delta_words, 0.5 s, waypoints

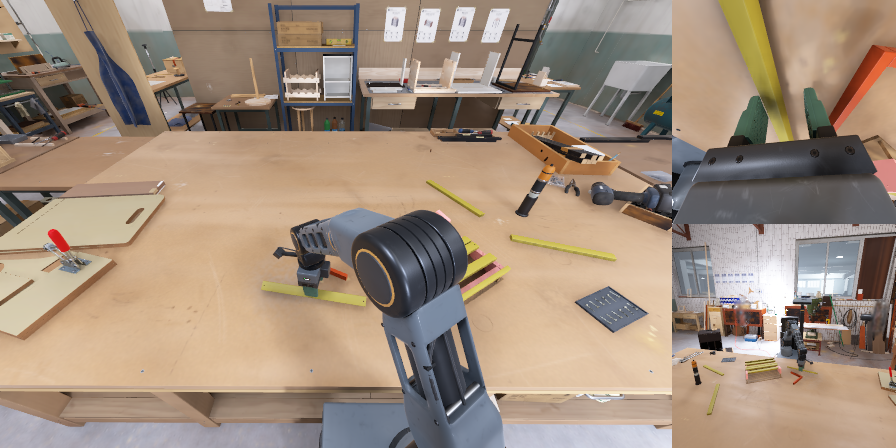R -64 586 424, 0 100 0, 18 0 98, 46. Base. Camera 1382, 0 65 76, 100 0 0

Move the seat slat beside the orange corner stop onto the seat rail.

R left 2 down 12 near 10 tipaway 0 B501500500
